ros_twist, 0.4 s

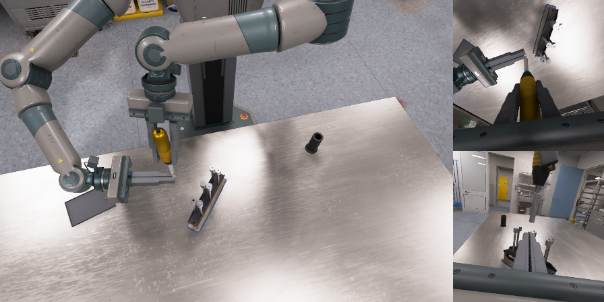R 565 -271 182, 18 98 -9, 98 -18 0, 2. L 577 -264 327, 39 -14 -91, 34 94 0, 33. Camera 922 -217 922, -48 15 -87, 25 97 3

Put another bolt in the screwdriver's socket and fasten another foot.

right_twist: {linear: {x: 0.000, y: 0.000, z: 0.000}, angular: {x: 0.00, y: 0.00, z: 0.00}}
right_gripper: {position: 0.000}
left_twist: {linear: {x: -0.004, y: -0.004, z: -0.020}, angular: {x: 0.00, y: 0.00, z: 0.00}}
left_gripper: {position: 0.000}
